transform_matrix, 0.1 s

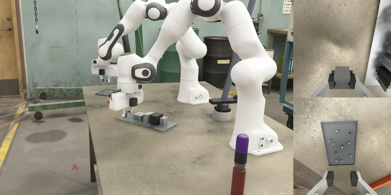R 560 -617 855, -1 0 -100, -77 63 1, 30. L 538 81 850, 0 0 -100, -79 -61 0, 24. Camera 793 1525 1346, -23 -93 -27, -97 23 1
right matrix: -0.633 -0.774 -0.006 0.560 -0.774 0.633 0.003 -0.617 0.002 0.007 -1.000 0.855; gripper: 0.030
left matrix: 0.612 -0.791 0.003 0.538 -0.791 -0.612 0.003 0.081 -0.001 -0.004 -1.000 0.850; gripper: 0.024

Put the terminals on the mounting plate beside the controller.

right matrix: -0.633 -0.774 -0.006 0.560 -0.774 0.633 0.003 -0.617 0.001 0.007 -1.000 0.855
left matrix: 0.619 -0.785 0.003 0.521 -0.785 -0.619 0.003 0.032 0.000 -0.004 -1.000 0.849; gripper: 0.000
